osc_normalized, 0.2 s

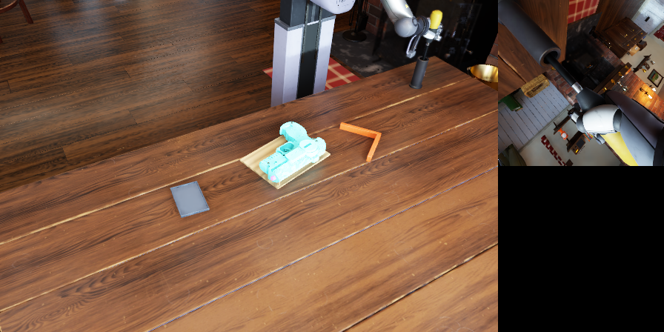R 497 129 209, 56 80 -21, -83 53 -18, 0, tips 31 50 88, 16 28 67, 5 26 65, -7 22 61. Base. Camera 1383 -1192 884, -64 39 -67, 51 86 1

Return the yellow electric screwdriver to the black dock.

[0.002, 0.001, -0.101, 0.000, 0.000, 0.000, 1.00, 0.000, 0.000, 0.000, 0.000, 0.000, 0.000, 0.000, 0.000, 0.000, 0.000, 0.000, 0.000, 0.000, 0.000, 0.000]
